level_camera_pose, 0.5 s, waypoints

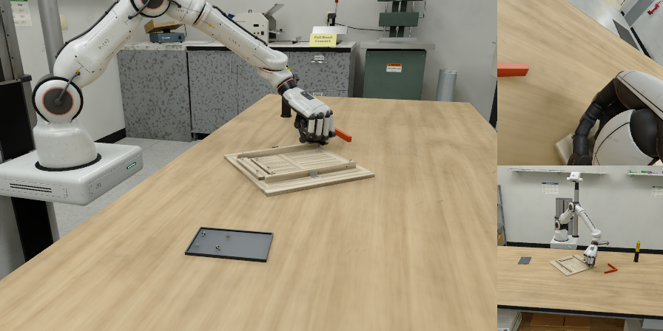R 205 400 1260, 5 100 -3, 81 -6 -59, 0, tips 25 58 153, 27 74 155, 9 62 97, -14 57 86, -30 57 78. Base. Camera 1167, 0 34 94, 100 1 0
R551600565505600497581494441000t500500500i500500500m500500500r500500500l500500500 B500500500

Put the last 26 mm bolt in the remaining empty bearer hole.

R551595565505600496581494441000t500502499i500498499m500501495r500503497l499502497
